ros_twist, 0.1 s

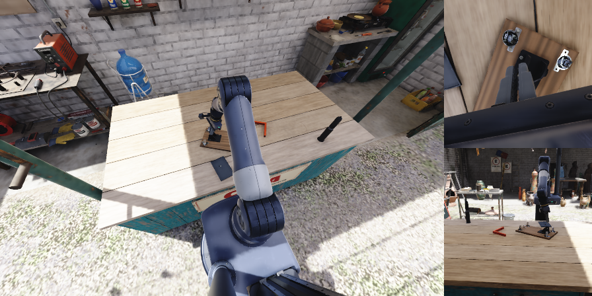R 633 3 868, 5 24 -97, 98 17 9, 6. Base. Camera 10 131 1604, 54 -18 -82, -31 -95 0

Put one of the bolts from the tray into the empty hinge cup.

twist: {linear: {x: 0.119, y: 0.022, z: -0.017}, angular: {x: -0.69, y: -0.09, z: 0.20}}
gripper: {position: 0.000}
cmd_vel: {linear: {x: 0.000, y: 0.000}, angular: {z: 0.00}}
